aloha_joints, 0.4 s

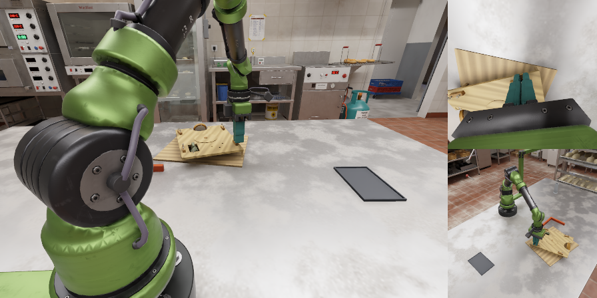R joints 35 40 19 88 -32 63 -130, 447 -187 59, 1 -1 -100, -98 -18 -1, 6. Camera -174 -122 314, 90 -2 -43, -3 -100 -1
[0.618, 0.703, 0.323, 1.528, -0.559, 1.099, -2.267, 0.06]

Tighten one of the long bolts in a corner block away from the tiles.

[0.519, 0.681, 0.177, 1.544, -0.438, 1.082, -1.664, 0.07]
